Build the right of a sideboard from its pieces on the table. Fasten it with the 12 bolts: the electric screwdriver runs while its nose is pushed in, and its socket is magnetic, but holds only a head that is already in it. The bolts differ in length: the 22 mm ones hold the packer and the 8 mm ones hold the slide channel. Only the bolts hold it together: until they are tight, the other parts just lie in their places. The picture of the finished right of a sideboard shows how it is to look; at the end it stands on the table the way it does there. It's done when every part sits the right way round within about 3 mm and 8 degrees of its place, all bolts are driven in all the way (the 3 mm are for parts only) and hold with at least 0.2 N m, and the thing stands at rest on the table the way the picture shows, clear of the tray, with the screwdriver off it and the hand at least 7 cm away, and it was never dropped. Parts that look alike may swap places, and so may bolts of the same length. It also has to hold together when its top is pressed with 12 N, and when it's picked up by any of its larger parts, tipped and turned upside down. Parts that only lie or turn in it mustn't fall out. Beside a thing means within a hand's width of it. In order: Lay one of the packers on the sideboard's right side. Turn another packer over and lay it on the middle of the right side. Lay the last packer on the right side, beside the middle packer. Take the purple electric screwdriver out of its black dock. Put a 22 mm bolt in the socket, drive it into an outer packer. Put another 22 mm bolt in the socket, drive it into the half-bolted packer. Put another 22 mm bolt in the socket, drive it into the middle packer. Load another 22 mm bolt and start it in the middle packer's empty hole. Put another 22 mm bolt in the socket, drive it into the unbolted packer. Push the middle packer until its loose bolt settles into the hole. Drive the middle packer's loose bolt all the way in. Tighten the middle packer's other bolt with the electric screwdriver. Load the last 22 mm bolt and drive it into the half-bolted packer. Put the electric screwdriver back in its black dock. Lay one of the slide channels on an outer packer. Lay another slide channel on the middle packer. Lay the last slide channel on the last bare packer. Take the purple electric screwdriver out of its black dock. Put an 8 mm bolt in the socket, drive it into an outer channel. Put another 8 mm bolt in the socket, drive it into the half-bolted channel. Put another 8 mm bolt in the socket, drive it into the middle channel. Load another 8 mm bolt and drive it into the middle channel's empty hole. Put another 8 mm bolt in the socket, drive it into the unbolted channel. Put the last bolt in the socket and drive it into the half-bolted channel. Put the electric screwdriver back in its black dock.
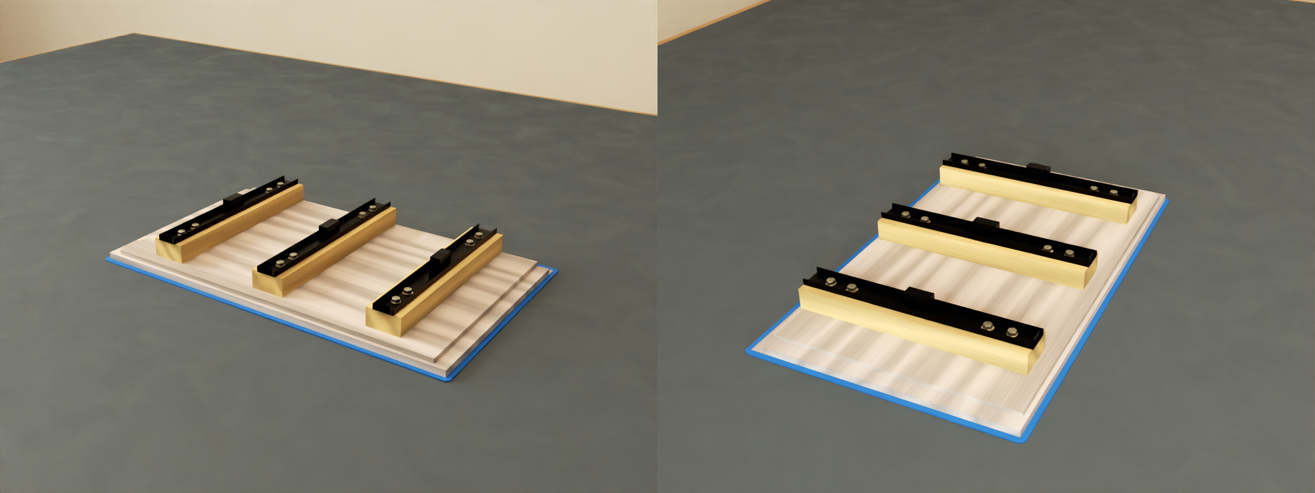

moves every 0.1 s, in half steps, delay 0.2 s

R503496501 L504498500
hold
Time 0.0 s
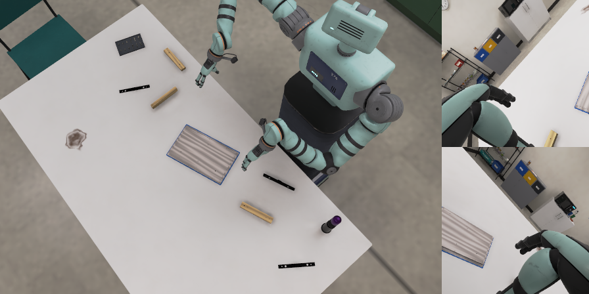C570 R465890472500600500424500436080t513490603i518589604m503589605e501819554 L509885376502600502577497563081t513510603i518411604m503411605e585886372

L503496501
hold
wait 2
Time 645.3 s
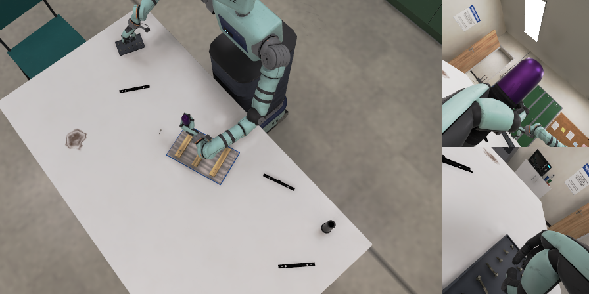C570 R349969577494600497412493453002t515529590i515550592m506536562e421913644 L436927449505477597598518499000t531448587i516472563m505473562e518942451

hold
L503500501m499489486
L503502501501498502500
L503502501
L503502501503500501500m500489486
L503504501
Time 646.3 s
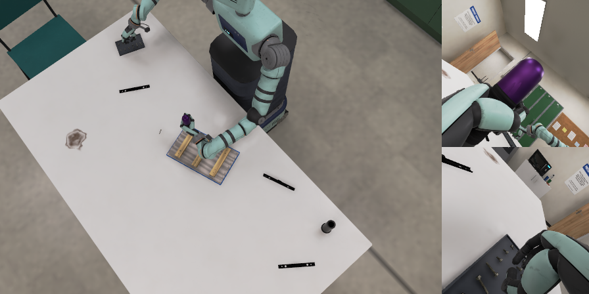C570 R349969577494600497412493453002t515529590i515550592m506536562e421913644 L436928449504477597598518500000t531448587i516472563m504473562e518942451

hold
hold
hold
hold
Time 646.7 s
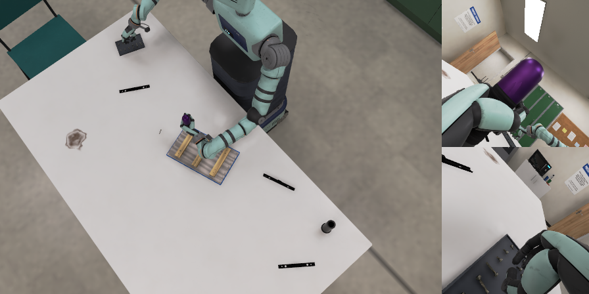C570 R349969577494600497412493453002t515529590i515550592m506536562e421913644 L436928449504478597598518500000t531448587i516472563m504473562e518942451

hold
L503504501m501489486
hold
hold
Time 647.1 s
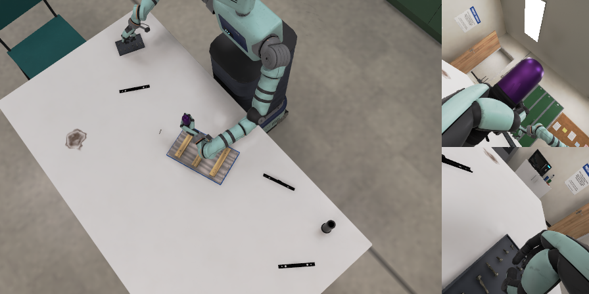C570 R349969577494600497412493453002t515529590i515550592m506536562e421913644 L436928449504478597598518500000t531448587i516472563m504473562e518942451

Lm500489486
hold
hold
hold
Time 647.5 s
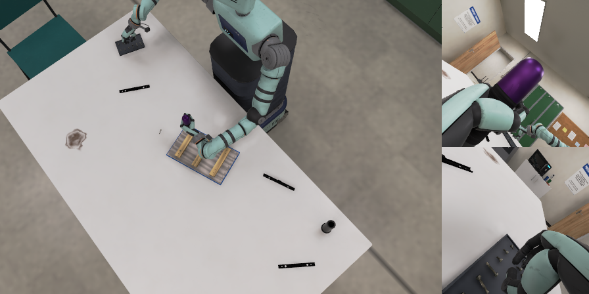C570 R349969577494600497412493453002t515529590i515550592m506536562e421913644 L436928449504478597598518500000t531448587i516472563m505473562e518942451

hold
hold
hold
hold
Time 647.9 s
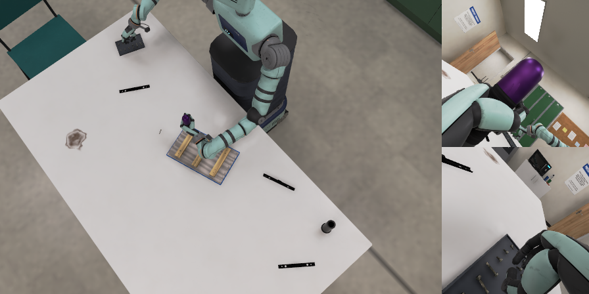C570 R349969577494600497412493453002t515529590i515550592m506536562e421913644 L436928449504478597598518500000t531448587i516472563m505473562e518942451

hold
hold
L502506499
hold
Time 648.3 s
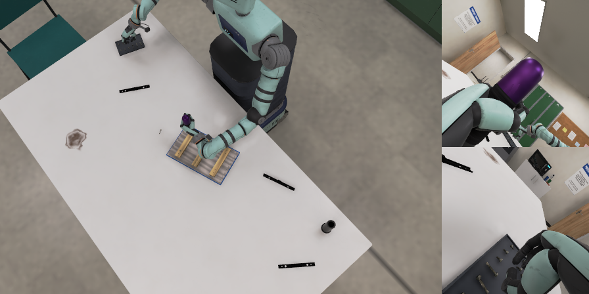C570 R349969577494600497412493453002t515529590i515550592m506536562e421913644 L436928449504478597598518500000t531448587i516472563m505473562e518942451

L503504501
Lm499489486
hold
hold
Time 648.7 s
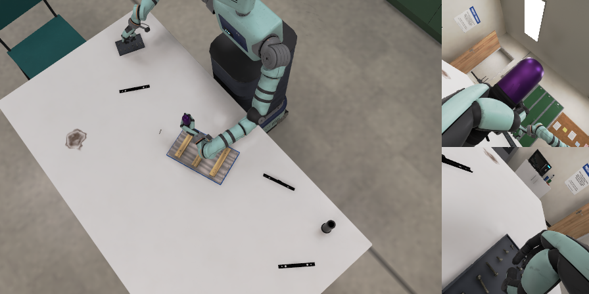C570 R349969577494600497412493453002t515529590i515550592m506536562e421913644 L436928449504478598598518500000t531448587i516472563m505473562e518942451

hold
Lm500489486
hold
hold
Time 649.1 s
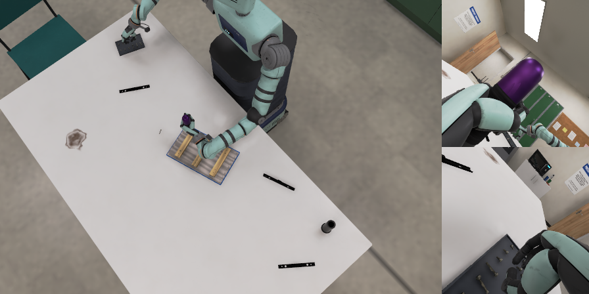C570 R349969577494600497412493453002t515529590i515550592m506536562e421913644 L436928449504478597598518500000t531448587i516472563m504473562e518942451

hold
hold
hold
hold
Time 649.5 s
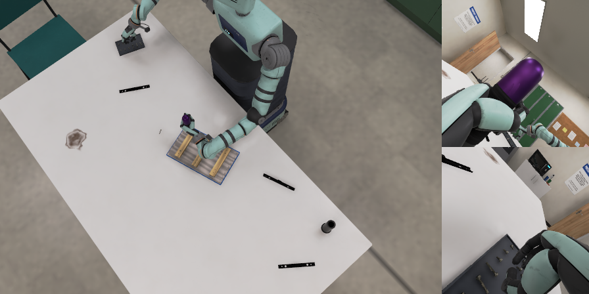C570 R349969577494600497412493453002t515529590i515550592m506536562e421913644 L436928449504478597598518500000t531448587i516472563m504473562e518942451

hold
hold
hold
hold
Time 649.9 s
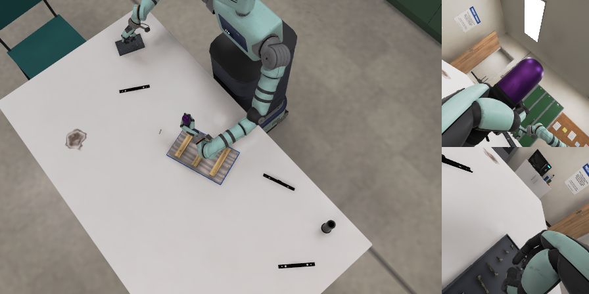C570 R349969577494600497412493453002t515529590i515550592m506536562e421913644 L436928449504478597598518500000t531448587i516472563m504473562e518942451

Lm501489486
L500506500
hold
L503504501m500489486
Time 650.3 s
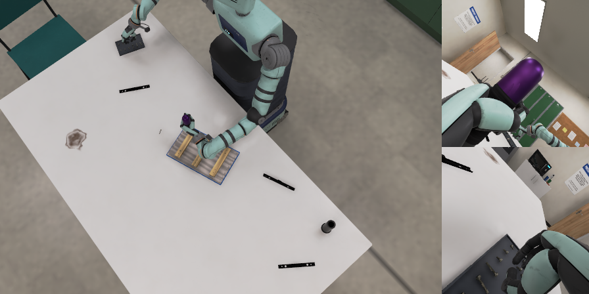C570 R349969577494600497412493453002t515529590i515550592m506536562e421913644 L436928449504478597598518500000t531448587i516472563m505473562e518942451

hold
hold
hold
Le501496497
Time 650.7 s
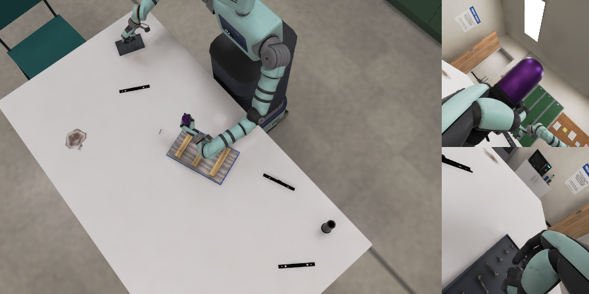C570 R349969577494600497412493453002t515529590i515550592m506536562e421913644 L436928449504478598598518500000t531448587i516472563m505473562e518942451

hold
hold
hold
hold
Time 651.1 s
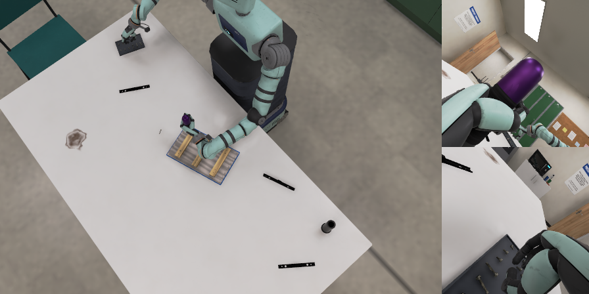C570 R349969577494600497412493453002t515529590i515550592m506536562e421913643 L436928449504478597598518500000t531448587i516472563m505473562e519941450

hold
Lm499489486
hold
hold
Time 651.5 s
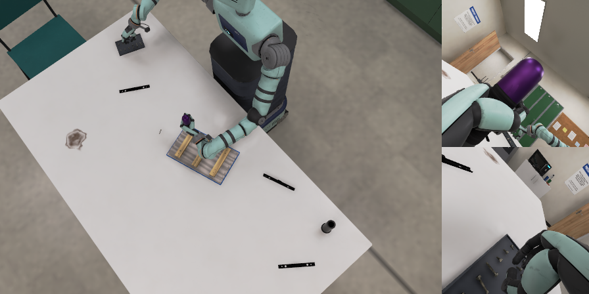C570 R349969577494600497412493453002t515529590i515550592m506536562e421913643 L436928449504478598598518500000t531448587i516472563m505473562e519941450

hold
hold
Lm500489486
hold
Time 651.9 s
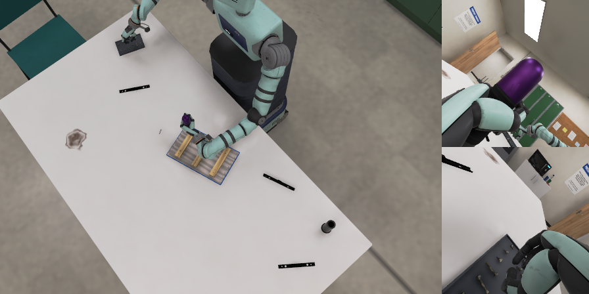C570 R349969577494600497412493453002t515529590i515550592m506536562e421913643 L436928449504478597598518500000t531448587i516472563m504473562e519941450

L503498501
L503492501507502501500
L500492500e487504510
hold
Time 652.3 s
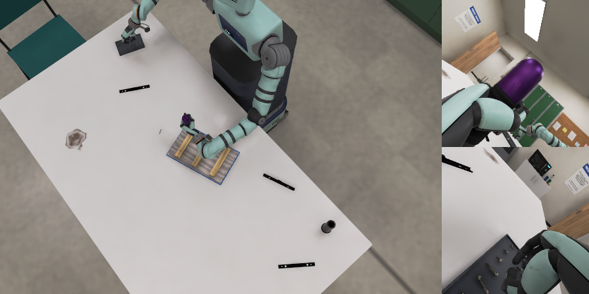C570 R349969577494600497412493453002t515529590i515550592m506536562e421913643 L436928449505477597598518499000t531448587i516472563m504473562e519942450

L502496503503502501500
hold
hold
Lm501489486
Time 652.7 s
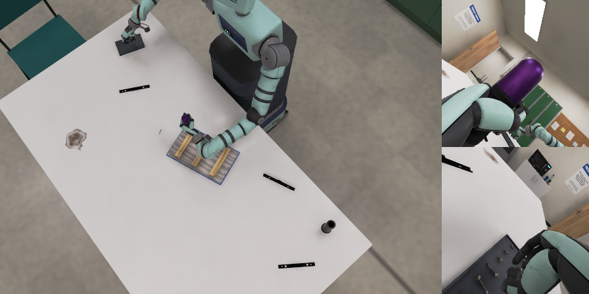C570 R349969577494600497412493453002t515529590i515550592m506536562e421913644 L436927449506477597598517499000t531448587i516472563m504473562e518942451

hold
hold
hold
hold
Lm500489486
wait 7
L503500501
L503502501501498502500
L503502501
L503502501
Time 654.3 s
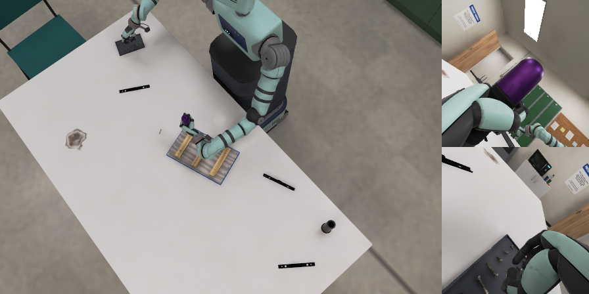C570 R349969577494600497412493453002t515529590i515550592m506536562e421913644 L436927449505477597598518499000t531448587i516472563m505473562e518942451

L502504499
L502504499504500502500
L503504501
hold
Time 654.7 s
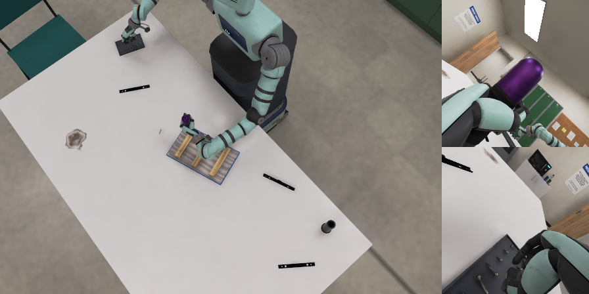C570 R349969577494600497412493453002t515529590i515550592m506536562e421913644 L436928449505477597598518499000t531448587i516472563m505473562e518942451

L503504501
hold
L503504501
Lm499489486
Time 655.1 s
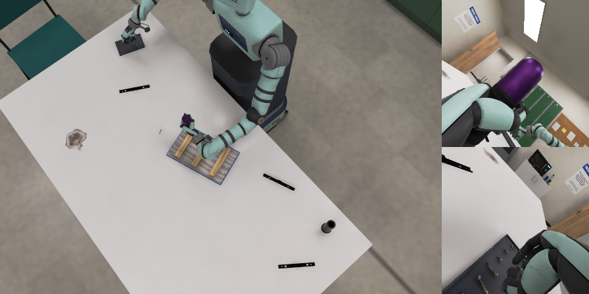C570 R349969577494600497412493453002t515529590i515550592m506536562e421913644 L436928449505478597598518500000t531448587i516472563m505473562e518942451

L500506500
hold
hold
Lm500489486
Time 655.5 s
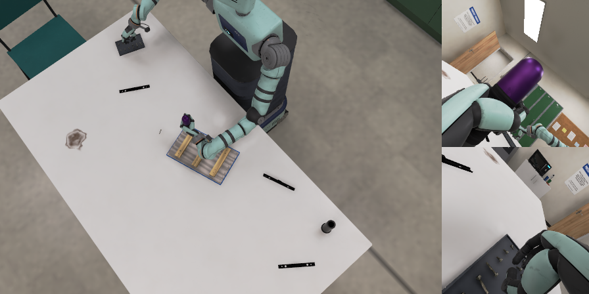C570 R349969577494600497412493453002t515529590i515550592m506536562e421913643 L436929449505478597598518500000t531448587i516472563m504473562e517942451

L503506501
hold
Li500489478
hold
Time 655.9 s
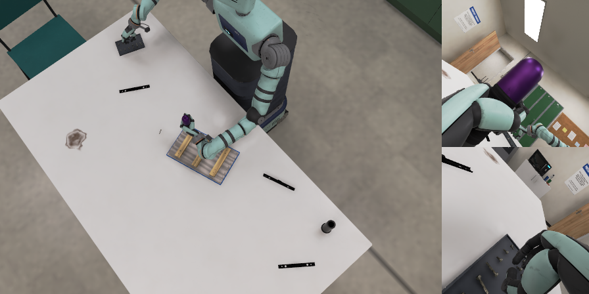C570 R349969577494600497412493453002t515529590i515550592m506536562e421913643 L436929449504478598598518500000t531448587i516472563m504473562e518942451

hold
hold
hold
L502506499
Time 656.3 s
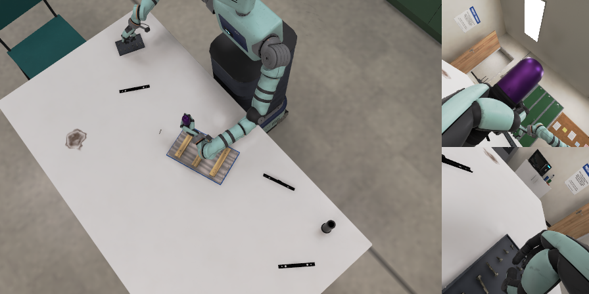C570 R349969577494600497412493453002t515529590i515550592m506536562e421913643 L436929449504478597598518500000t531448587i516472563m504473562e518942451

hold
hold
hold
hold
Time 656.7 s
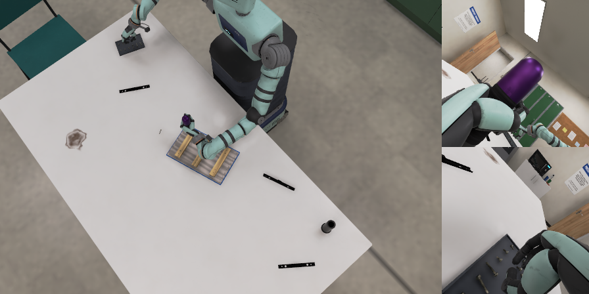C570 R349969577494600497412493453002t515529590i515550592m506536562e421913643 L436929449504478597598518500000t531448587i516472563m504473562e518942451

hold
Li501490478
hold
hold
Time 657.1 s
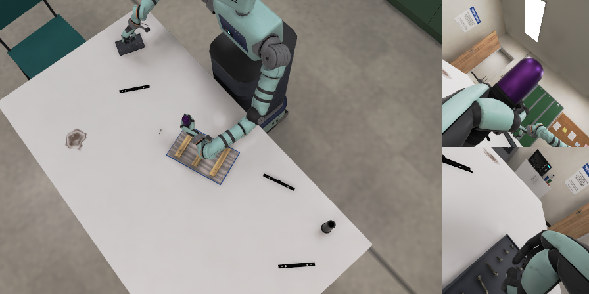C570 R349969577494600497412493453002t515529590i515550592m506536562e421913643 L436929449504478597598518500000t531448587i516472563m504473562e518942451

L503506501
hold
Lm501489486
hold
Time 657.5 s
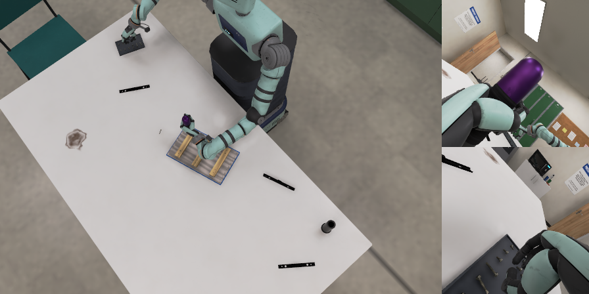C570 R349969577494600497412493453002t515529590i515550592m506536562e421913643 L436929449504478597598518500000t531448587i516472563m504473562e518942451

hold
hold
hold
Lm500489486
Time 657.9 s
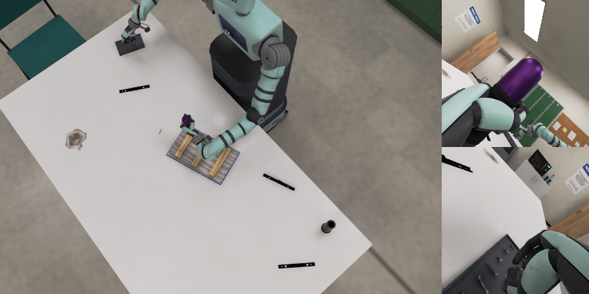C570 R349969577494600497412493453002t515529590i515550592m506536562e421913643 L436930449504478597598518500000t531448587i516472563m505473562e517942451

hold
L503504501
Lm499489486
L501506502
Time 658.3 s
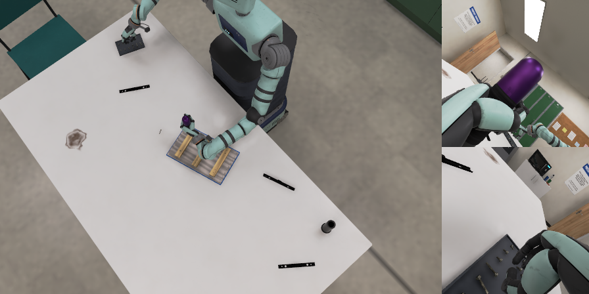C570 R349969577494600497412493453002t515529590i515550592m506536562e421913644 L436930449504478597598518500000t531448587i516472563m505473562e518942451

hold
hold
L502504499
hold
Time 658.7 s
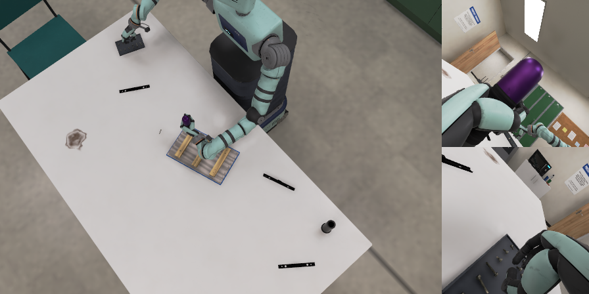C570 R349969577494600497412493453002t515529590i515550592m506536562e421913643 L436930449504478597598518500000t531448587i516472563m504473562e517942451

hold
L503504501
L503504501505502502500
hold
